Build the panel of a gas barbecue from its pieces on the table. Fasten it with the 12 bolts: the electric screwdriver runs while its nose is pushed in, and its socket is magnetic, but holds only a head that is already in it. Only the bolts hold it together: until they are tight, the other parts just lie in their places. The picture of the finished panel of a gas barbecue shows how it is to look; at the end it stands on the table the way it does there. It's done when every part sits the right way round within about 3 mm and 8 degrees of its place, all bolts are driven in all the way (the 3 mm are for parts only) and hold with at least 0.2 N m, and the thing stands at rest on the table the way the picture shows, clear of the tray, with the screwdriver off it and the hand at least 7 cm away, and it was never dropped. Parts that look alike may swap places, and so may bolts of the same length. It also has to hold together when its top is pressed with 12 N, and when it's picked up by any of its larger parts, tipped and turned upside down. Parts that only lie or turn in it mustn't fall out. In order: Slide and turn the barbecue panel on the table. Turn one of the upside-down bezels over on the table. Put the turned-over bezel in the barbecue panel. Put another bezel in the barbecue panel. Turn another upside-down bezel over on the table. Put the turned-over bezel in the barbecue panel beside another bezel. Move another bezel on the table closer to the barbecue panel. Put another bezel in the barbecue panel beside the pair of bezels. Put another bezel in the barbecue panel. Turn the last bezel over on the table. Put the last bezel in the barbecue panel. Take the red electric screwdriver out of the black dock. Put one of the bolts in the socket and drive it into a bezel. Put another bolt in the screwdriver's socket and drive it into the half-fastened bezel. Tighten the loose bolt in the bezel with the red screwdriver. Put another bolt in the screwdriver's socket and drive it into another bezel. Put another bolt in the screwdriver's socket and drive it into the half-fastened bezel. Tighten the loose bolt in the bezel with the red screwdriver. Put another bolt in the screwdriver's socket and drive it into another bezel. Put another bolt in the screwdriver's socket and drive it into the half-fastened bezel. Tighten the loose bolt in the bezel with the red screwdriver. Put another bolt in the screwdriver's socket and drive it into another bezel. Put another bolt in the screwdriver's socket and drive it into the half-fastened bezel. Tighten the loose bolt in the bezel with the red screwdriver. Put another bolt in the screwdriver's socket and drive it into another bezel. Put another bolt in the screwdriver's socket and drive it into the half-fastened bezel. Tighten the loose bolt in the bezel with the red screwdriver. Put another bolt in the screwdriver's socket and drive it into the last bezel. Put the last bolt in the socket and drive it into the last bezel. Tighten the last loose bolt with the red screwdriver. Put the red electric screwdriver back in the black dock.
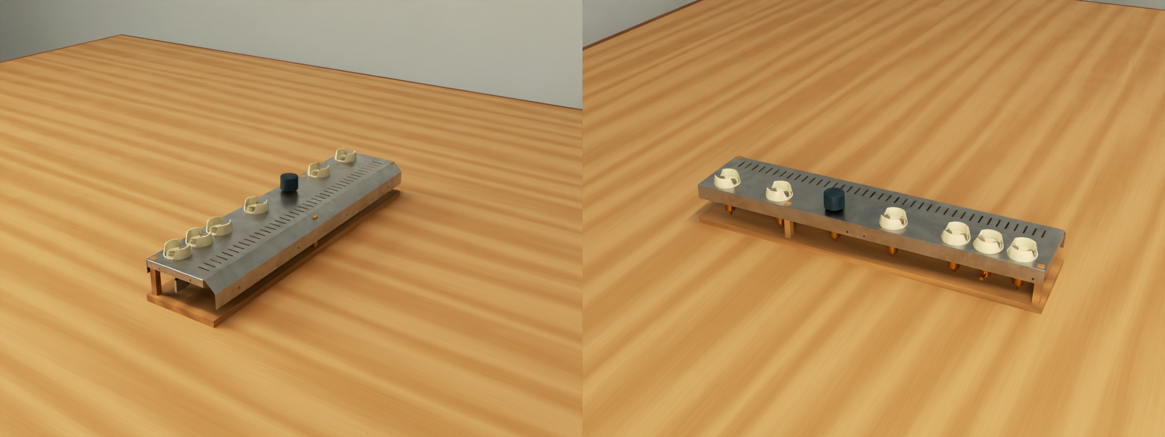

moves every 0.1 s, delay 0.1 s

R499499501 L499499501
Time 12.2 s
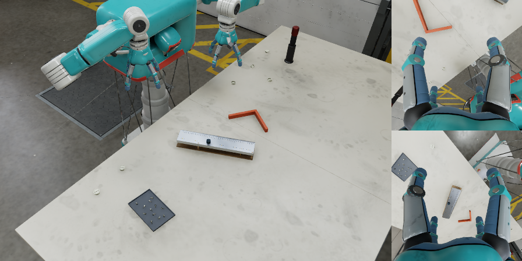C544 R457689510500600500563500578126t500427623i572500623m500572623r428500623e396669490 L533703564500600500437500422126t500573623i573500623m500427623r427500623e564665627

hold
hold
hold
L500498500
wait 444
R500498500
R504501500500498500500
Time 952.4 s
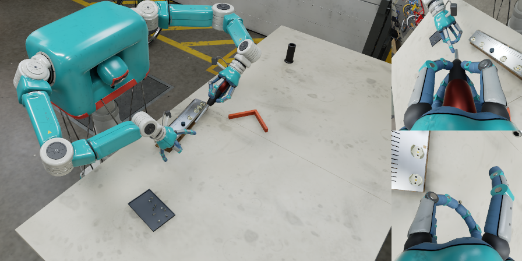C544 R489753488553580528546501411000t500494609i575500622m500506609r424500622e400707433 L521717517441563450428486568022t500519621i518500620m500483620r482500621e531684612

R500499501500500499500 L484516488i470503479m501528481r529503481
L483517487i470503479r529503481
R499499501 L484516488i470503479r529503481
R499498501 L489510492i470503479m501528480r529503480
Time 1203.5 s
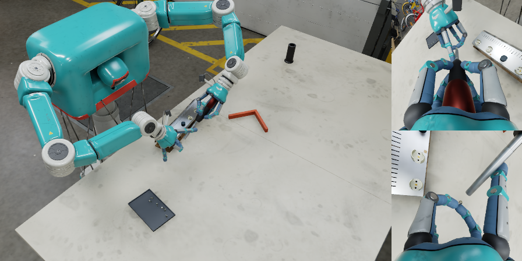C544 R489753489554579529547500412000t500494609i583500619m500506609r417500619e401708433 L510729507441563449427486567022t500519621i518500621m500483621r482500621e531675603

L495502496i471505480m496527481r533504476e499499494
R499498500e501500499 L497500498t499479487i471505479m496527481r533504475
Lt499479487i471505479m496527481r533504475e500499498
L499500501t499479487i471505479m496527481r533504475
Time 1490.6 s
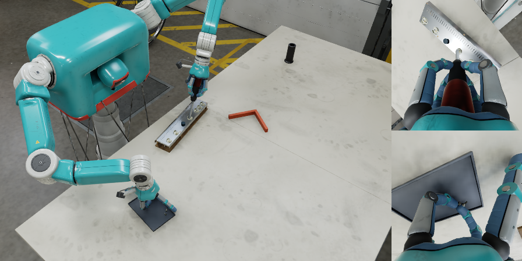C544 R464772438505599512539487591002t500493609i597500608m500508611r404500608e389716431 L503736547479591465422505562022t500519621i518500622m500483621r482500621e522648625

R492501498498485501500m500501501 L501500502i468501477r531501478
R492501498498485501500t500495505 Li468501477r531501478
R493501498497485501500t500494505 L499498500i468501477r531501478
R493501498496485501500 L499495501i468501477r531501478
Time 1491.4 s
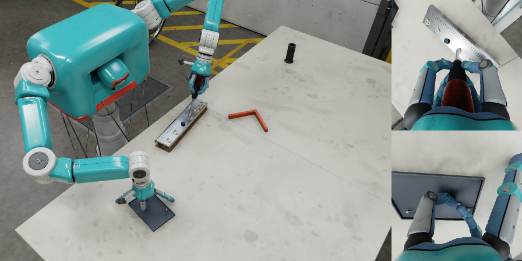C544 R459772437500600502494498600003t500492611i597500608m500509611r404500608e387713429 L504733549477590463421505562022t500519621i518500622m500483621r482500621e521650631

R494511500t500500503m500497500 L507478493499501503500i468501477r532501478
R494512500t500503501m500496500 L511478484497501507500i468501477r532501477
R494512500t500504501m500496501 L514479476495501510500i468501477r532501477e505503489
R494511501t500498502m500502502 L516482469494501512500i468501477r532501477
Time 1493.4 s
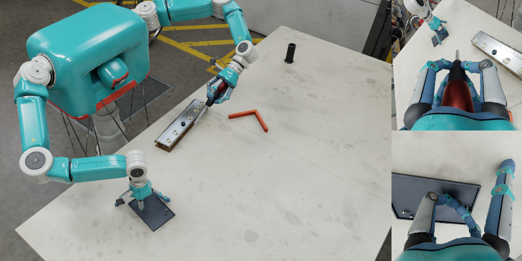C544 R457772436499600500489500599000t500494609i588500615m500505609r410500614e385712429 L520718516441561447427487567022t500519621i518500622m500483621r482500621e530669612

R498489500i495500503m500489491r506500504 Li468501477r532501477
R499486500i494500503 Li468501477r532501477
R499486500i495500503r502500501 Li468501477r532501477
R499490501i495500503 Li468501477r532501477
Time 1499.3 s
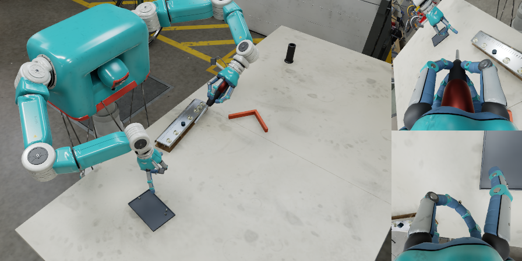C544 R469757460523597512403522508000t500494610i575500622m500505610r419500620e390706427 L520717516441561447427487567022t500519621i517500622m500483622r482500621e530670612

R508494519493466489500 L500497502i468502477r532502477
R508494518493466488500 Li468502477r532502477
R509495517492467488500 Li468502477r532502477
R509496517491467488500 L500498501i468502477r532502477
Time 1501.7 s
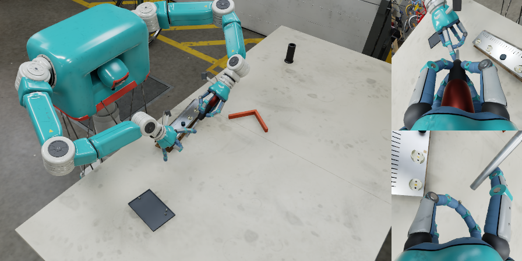C544 R489753489554579529546501411000t500494610i575500622m500505610r419500620e402705432 L512728509441561447427487567022t500519621i517500622m500483621r482500621e531676606

Li468503477m499531478r532503477
Li468503477m499531478r532503477
Li468503477m499531478r532503477
Li468503477m499531478r532503477
Li468503477m499531478r532503477
Li468503477m499531478r532503477
Li468503477m499531478r532503477
Li468503477m499531478r532503477
Li468503477m499531478r532503477
Rm500489490 Li468503477m499531478r532503477
Li468503477m499531478r532503477
Li468503477m499531478r532503477
Li468503477m499531478r532503477
Li468503477m499531478r532503477
Li468503477m499531478r532503477
Li468503477m499531478r532503477
Li468503477m499531478r532503477
Li468503477m499531478r532503477
Li468503477m499531478r532503477
Li468503477m499531478r532503477
Li468503477m499531478r532503477
Li468503477m499531478r532503477
Li468503477m499531478r532503477
Li468503477m499531478r532503477
Li468503477m499531478r532503477
Li468503477m499531478r532503477
Li468503477m499531478r532503477
Li468503477m499531478r532503477
Li468503477m499531478r532503477
Li468503477m499531478r532503477
Li468503477m499531478r532503477
Li468503477m499531478r532503477
Li468503477m499531478r532503477
Li468503477m499531478r532503477
Li468503477m499531478r532503477
Li468503477m499531478r532503477
Li468503477m499531478r532503477
Li468503477m499531478r532503476
Li468503477m499531478r532503476
Li468503477m499531478r532503476
Li468503477m499531478r532503477
Li468503477m499531478r532503476
Li468503477m499531478r532503476
Li468503477m499531478r532503476
Li468503477m499531478r532503476
Li468503477m499531478r532503476
Li468503477m499531478r532503476
Li468503477m499531478r532503476
Li468503477m499531478r532503476
Li468503477m499531478r532503476
Li468503477m499531478r532503476
Li468503477m499531478r532503476
Li468503477m499531478r532503476
Li468503477m499531478r532503476
Rt500506495 Li468503477m499531478r532503476
Li468503477m499531478r532503476
Li468503477m499531478r532503476
Li468503477m499531478r532503476
Li468503477m499531478r532503476
Li468503477m499531478r532503476
Li468503477m499531478r532503476
Li468503477m499531478r532503476
L499498500i468503477m499531478r532503476
L497499499i468503477m499531478r532503476
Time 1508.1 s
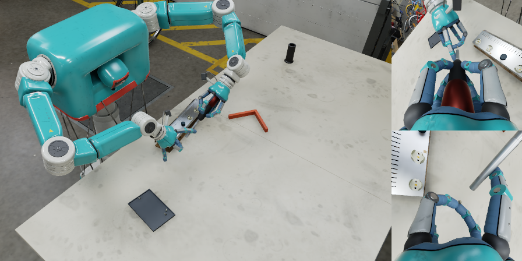C544 R489753489554579529546501411000t500494610i575500622m500505610r417500619e402705432 L512728509441561447427487567022t500519621i517500622m500483621r482500621e531676606

L495501497i468503477m499531478r532503476
L492504495i468503477m499531478r532503476
L491505494i468503477m499531478r532503476
L493503495i468503477m499531478r532503476
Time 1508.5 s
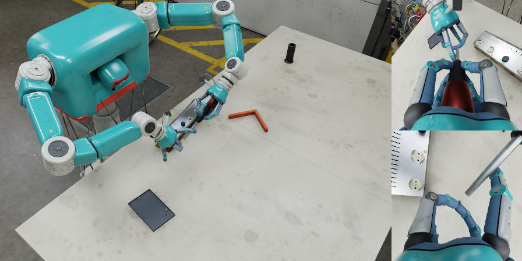C544 R489753489554579529546501411000t500494610i575500622m500505610r417500619e402705432 L510730507441561447427487567022t500519621i517500622m500483621r482500621e531677604

L496501498i468503477m499531478r532503476
R499498500 L498500499i468503477m499531478r532503476
Li468503477m499531478r532503476
Li468503477m499531478r532503476
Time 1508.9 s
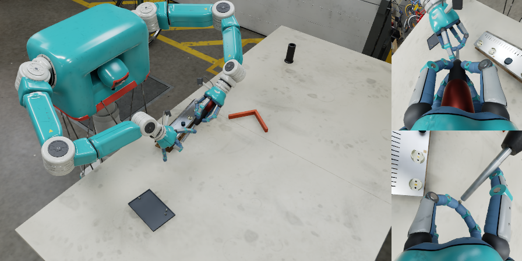C544 R489753489554579529546501411000t500494610i575500622m500505610r417500619e401705432 L508732505441561447427487567022t500519621i517500622m500483621r482500621e531678603

Li468503477m499531478r532503476
Li468503477m499530478r532503476
Li468503477m499530478r532503476
L499498501i468503477m499530478r532503476
Li468503477m499530478r532503476
Li468503477m499530478r532503476
Li468503477m499530478r532503476
Li468503477m499530478r532503476
Li468503477m499530478r532503476
Li468503477m499530478r532503476
Li468503477m499530478r532503476
Li468503477m499530478r533503476
Li468503477m499530478r533503476
Li468503477m499530478r532503476
L498498500i468503477m499530478r532503476
L496498500i468503477m499530478r533503476
L495500499i468503477m499530478r533503476
L495501498i468503477m499530478r533503476
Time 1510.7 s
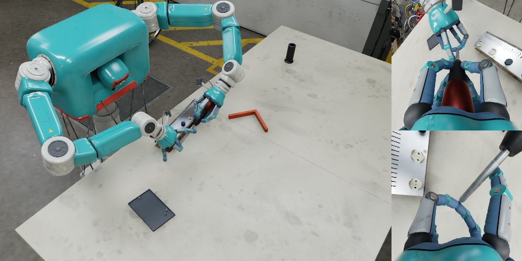C544 R489753489554579529546501411000t500494610i575500622m500505610r417500619e401705432 L507732505441561447427487567022t500519621i517500622m500483621r482500621e531678603

L496502498i468503477m499530478r533503476
L496501498t500479488i468503478m499530479r533503477
L497501498i468503478m499530479r533503477
Li468503477m499530478r533503476
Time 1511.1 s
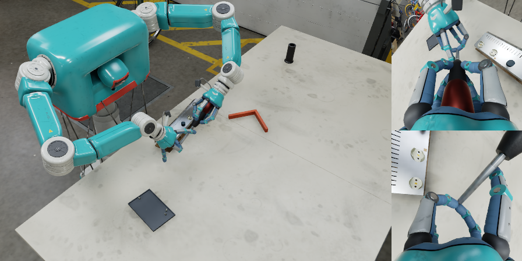C544 R489753489554579529546501411000t500494610i575500622m500505610r417500619e401705432 L507733504441562447426487567022t500519621i517500622m500483621r482500621e531678602

L499499499509491508500i468503477m499530478r533503476e499493495
L499499499521477518500i468503477m499530478r533503476
L498499499527469524500i468503478m499530479r533503477
R500499503500499500500 L498501500529467526500i468503478m499530479r533503477
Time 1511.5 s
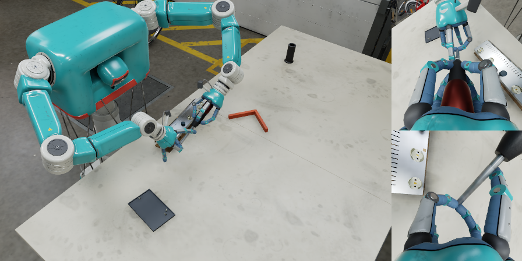C544 R489753489554579529546501411000t500494610i575500622m500505610r417500619e401703432 L507733504442562447419462544022t500519621i517500622m500483621r482500621e531675600

L499499500530467526500i468503477m499530478r533503476e497481492
L499498500529468526500i468503477m499530478r533503476
L498498500520477518500i468503477m499530478r533503476
L499499500509490508500i468503477m499530478r533503476
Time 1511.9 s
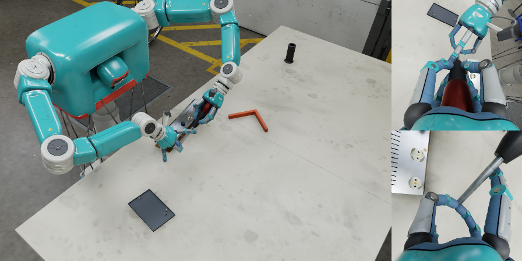C544 R489753489554579529547501412000t500494610i575500622m500505610r417500619e401703432 L507733504443563447434426484022t500519621i517500622m500483621r482500621e530668597

L499498500502497502500i468503477m499530478r533503476
Li468503478m499530479r533503476
Li468503478m499530479r533503476
Li468503478m499530479r533503476
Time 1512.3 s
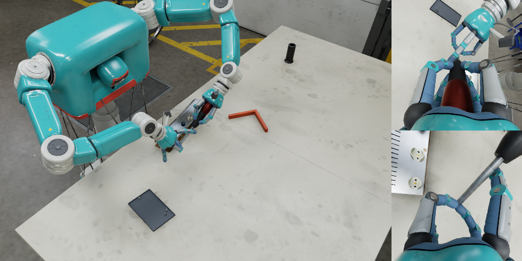C544 R489753489554579529547501412000t500494609i575500622m500505610r417500619e401703432 L507733504443563447438425477022t500519621i517500622m500483621r482500621e530667597

L499499500i468503477m499530478r533503476
L499499500495504496500i468503477m499530478r533503476
L499498500487513489500i468503478m499530479r533503476
L499498500485516487500i468504478m499530479r533503476
L499499500491510492500i468504478m499530479r533503476
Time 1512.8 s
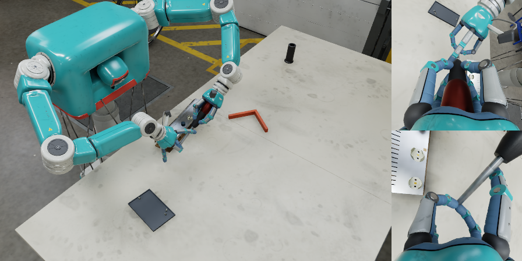C544 R489753489554579529547501412000t500494610i575500622m500505610r417500619e401703432 L507733504443563447431428489022t500519621i517500622m500483621r482500621e530669598

Li468504478m499530479r533503476
Li468504478m498530479r533503476
Li468504478m498530479r533503476
Li468504478m498530479r533503476
Li468504478m498530479r533503476
Rt500505497m500491493 Li468504478m498530479r533503476
Rt500502499m500497498r499500500 Li468504478m498530479r533503476
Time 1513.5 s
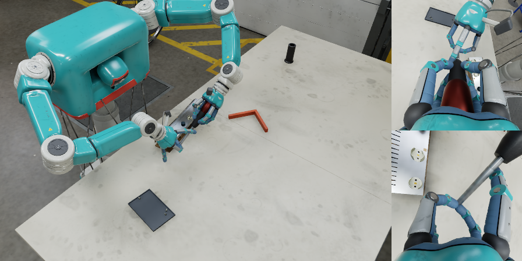C544 R489753489554579529547501412000t500494610i575500622m500505610r417500619e401703432 L507733504443563447426433501022t500519621i517500622m500483621r482500621e530670598

Rt500499500m500501500 Li468504478m498530479r533503476
Rt500497500m500502500 Li468504478m498530479r533503476
Rt500496500m500503500 Li468504478m498530479r533503476
Rm500503500r501500501 Li468504478m498530479r533503476
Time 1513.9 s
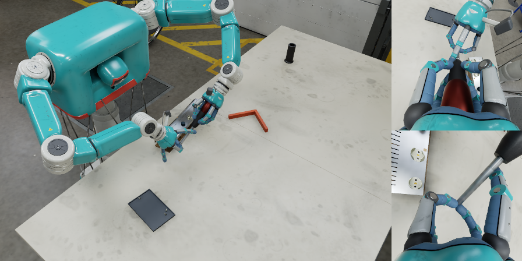C544 R489753489554579529547501412001t500493610i575500622m500507610r417500619e401703432 L507733504443563447426433501022t500519621i517500622m500483621r482500621e530670598

Rt500498500i501500499m500503500r500500501 Li468504478m498530479r533503476
Rr499500500 L499498500i468504478m498530479r533503476
Li468504478m498530479r533503476
Ri501500500 L500497501i468504478m498530479r533503476
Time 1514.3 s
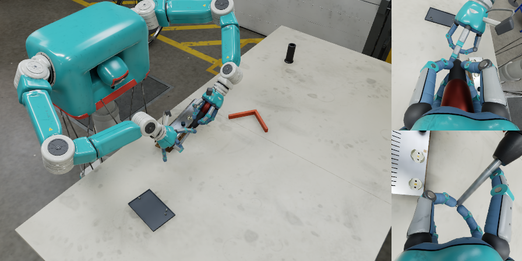C544 R489753489554579529547501412007t500490610i576500621m500510610r417500619e401703432 L506733504443563447426433501022t500519621i517500622m500483621r482500621e530670598

R499499501 L501495503i468504478m498530479r533503476
L505491506i468504478m498530479r533503476
L509488508i468504477m498530479r533503476
Ri503500498r498500499 L510486510i468504477m498530479r533503476
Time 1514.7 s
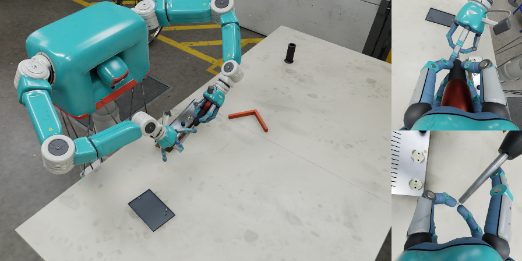C544 R489753489554579529547501412007t500490610i577500621m500510610r416500618e401703432 L508731505443563447426433501022t500519621i517500622m500483621r482500621e530670599

Ri504500498 L510486510i468504477m498530479r533503476
Ri504500498 L506491507i468504477m498530479r533503476
Ri502500499 L502496503i468504477m498530479r533503476
Li468504477m498530479r533503476
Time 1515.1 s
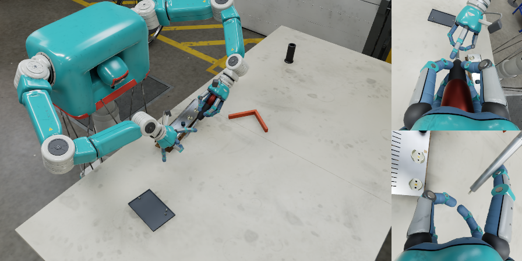C544 R489753489554579529547501412007t500490610i580500620m500510610r414500617e401703432 L512728509443563447426433501022t500519621i517500622m500483621r482500621e530668603

Li468504477m498530479r533503476
Li468504477m498530479r533503476
Li468504477m498530479r533503476
Ri499500500 Li468504477m498530479r533503476
Ri504500498r497500498 Li468504477m498530479r533503476
Rt500499501i509500495m500501501r495500496 Li468504477m498530479r533503476
Ri512500492 Li468504477m498530479r533503476
Rt500499501i510500493 Li468504477m498530479r533503476
Rt500499501i507500494r496500497 Li468504477m498530479r533503476
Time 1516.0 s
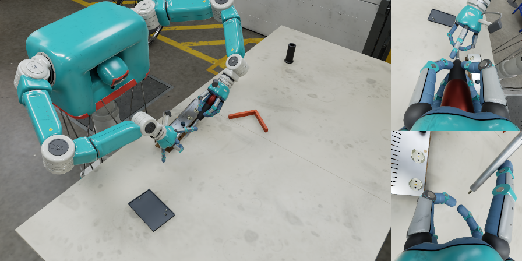C544 R489753489554579529547501412008t500489610i588500615m500511611r412500615e401703432 L512728508443563447426433501022t500519621i517500622m500483621r482500621e530668603

Rr492500493 Li468504477m498530479r533503476
Ri503500498r492500493 Li468504477m498530479r533503476
Li468504477m498530479r533503476
Li468504477m498530479r533503476
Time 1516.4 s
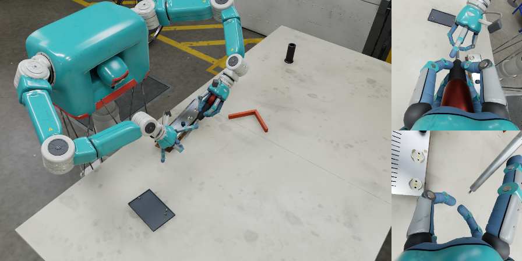C544 R489753489554579529547501412009t500489611i595500609m500511611r408500612e401703432 L512728508443563447426433501022t500519621i517500622m500483621r482500621e530668603

Li468504477m498530479r533503476
Li468504477m498530479r533504476
Rr498500498 Li468504477m498530479r533504476
Li468504477m498530479r533504476
Rr496500496 Li468504477m498530479r533504476
Li468504477m498530479r533504476
Li468504477m498530479r533504476
Li468504477m498530479r533504476
Li468504477m498530479r533504476
Li468504477m498530479r533504476
Lt500479487i468504477m498530479r533504476
Li468504477m498530479r533504476
Li468504477m498530479r533504476
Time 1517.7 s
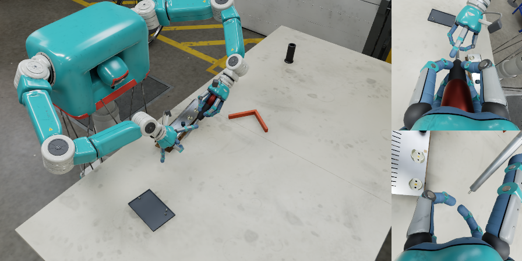C544 R489753489554579529547501412009t500489611i596500609m500511611r408500612e401703432 L512728508443563447426433501022t500519621i517500622m500483621r482500621e530668603

Li468504477m498530479r533504476
Li468504477m498530479r533504476
Li468504477m498530479r533504476
Li468504477m498530479r533504476
Li468504477m498530479r533504476
Li468504477m498530479r533504476
Li468504477m498530479r533504476
Li468504477m498530479r533504476
Li468504477m498530479r533504476
Li468504477m498530479r533504476
Li468504477m498530479r533504476
Li468504477m498530479r533504476
Li468504477m498530479r533504476
Li468504477m498530479r533504476
Li468504477m498530479r533504475
Li468504477m498530479r533504475
Li468504477m498530479r533504476
Li468504477m498530479r533504476
Li468504477m498530479r533504475
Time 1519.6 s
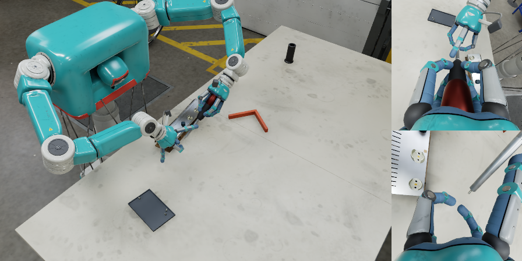C544 R489753489554579529547501412009t500489611i596500609m500511611r408500612e401703432 L512728508443563447426433501022t500519621i517500622m500483621r482500621e530668603

Li468504477m498530479r533504475
Li468504477m498530479r533504475
Li468504477m498530479r533504476
Li468504477m498530479r533504476
Li468504477m498530479r533504475
Li468504477m498530479r533504475
Li468504477m498530479r533504475
Li468504477m498530479r533504475
Li468504477m498530479r533504475
Li468504477m498530479r533504475
Li468504477m498530479r533504475
Li468504477m498530479r533504475
Li468504477m498530479r533504475
Li468504477m498530479r533504475
Li468504477m498530479r533504475
Li468504477m498530479r533504475
Li468504477m498530479r533504475
Li468504477m498530479r533504475
Li468504477m498530479r533504475
Li468504477m498530479r533504475
Li468504477m498530479r533504475
Li468504477m498530479r533504475
Li468504477m498530479r533504475
Li468504477m498530479r533504475
Li468504477m498530479r533504475
Li468504477m498530479r533504475
Li468504477m498530479r533504475
Li468504477m498530479r533504475
Li468504477m498530479r533504475
Li468504477m498530479r533504475
Li468504477m498530479r533504475
Li468504477m498530479r533504475
Li468504477m498530479r533504475
Li468504477m498530479r533504475
Li468504477m498530479r533504475
Li468504477m498530479r533504475
Li468504477m498530479r533504475
Li468504477m498530479r533504475
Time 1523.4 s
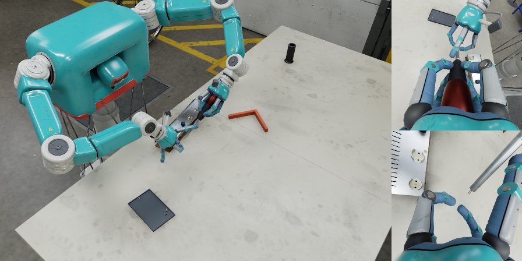C544 R489753489554579529547501412009t500489611i596500609m500511611r408500612e401703432 L512728508443563447426433501022t500519621i517500622m500483621r482500621e530668603

Li468504477m498530479r533504475
Li468504477m498530479r533504475
Li468504477m498530479r533504475
Li468504477m498530479r533504475
Li468504477m498530479r533504475
Li468504477m498530479r533504475
Li468504477m498530479r533504475
Li468504477m498530479r533504475
Li468504477m498530479r533504475
Li468504477m498530479r533504475
Li468504477m498530479r533504475
Li468504477m498530479r533504475
Li468504477m498530479r533504475
Li468504477m498530479r533504475
Li468504477m498530479r533504475
Li468504477m498530479r533504475
Li468504477m498530479r533504475
Li468504477m498530479r533504475
Li468504477m498530479r533504475
Li468504477m498530479r533504475
Li468504477m498530479r533504475
Li468504477m498530479r533504475
Li468504477m498530479r533504475
Li468504477m498530479r533504475
Li468504477m498530479r533504475
Li468504477m498530479r533504475
Li468504477m498530479r533504475
Li468504477m498530479r533504475
Li468504477m498530479r533504475
Li468504477m498530479r533504475
Li468504477m498530479r533504475
Li468504477m498530479r533504475
Li468504477m498529479r533504475
Li468504477m498529479r533504475
Li468504477m498529480r533504476
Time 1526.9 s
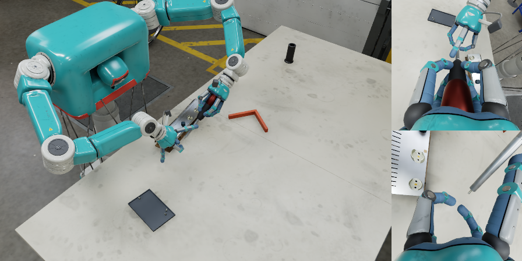C544 R489753489554579529547501412009t500489611i596500609m500511611r408500612e401703432 L512728508443563447426433501022t500519621i517500622m500483621r482500621e530668603

Li468504477m498530480r533504476
Li468504477m498530480r533504476
Li468504477m498530479r533504475
L501496502i468504477m498530479r533504475
L502493504499500499500i468504477m498530479r533504475
R497497499 L502490505500502496500i468504477m498530479r533504475
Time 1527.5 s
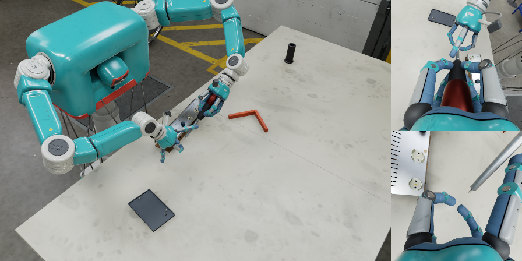C544 R489753489554579529547501412009t500489611i596500609m500511611r408500612e401703432 L512727509443563447426433501022t500519621i517500622m500483622r482500621e530668603

R494495497 L499488507501504493500i468504477m498530479r533504475
R488493492499501501500 L493487507501506488500i468504477m498530479r533504475e495477500
R481490488499501503500 L487487506501509483500i468504477m498530479r533504475
R474486485498502506500 L481489504503512481500i468504477m498530479r533504475
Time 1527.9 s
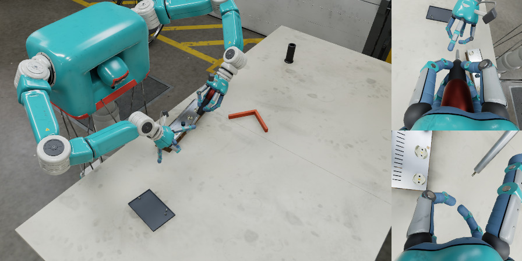C544 R486751487553580528546500411009t500489611i596500609m500511611r408500612e399702431 L511723512448571452417444507022t500519621i517500622m500483622r482500621e529661605

R468485482497502508500 L478492503504514480500i468504477m498530479r533504475
R463485481497503510500 L476495502504516479500i468504477m498530479r533504475
R461485480497503511500 L476496502505516480500i468504477m498530479r533504475
R460485480496503511500 L475497502506516481500i468504477m498530479r533504475e481470472
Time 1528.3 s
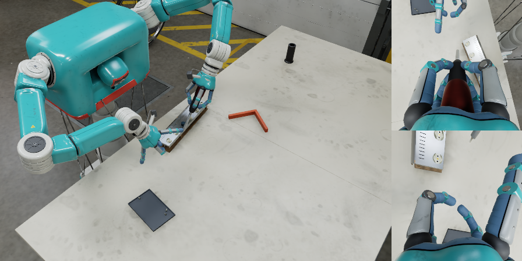C544 R471746478543587523543503410009t500489611i596500609m500511611r408500612e390694425 L502721513464587466407471524022t500519621i517500622m500483622r482500621e524648599

R459486480496504512500 L474499501507517481500i468504477m498530479r533504475
R459489480496504512500 L474501501508517482500i468504477m498530480r533504476
R459491479495504512500 L475503501509517484500i468504477m498530480r533504476
R460491479495504512500 L477503501509516486500i468504477m498529479r533504475
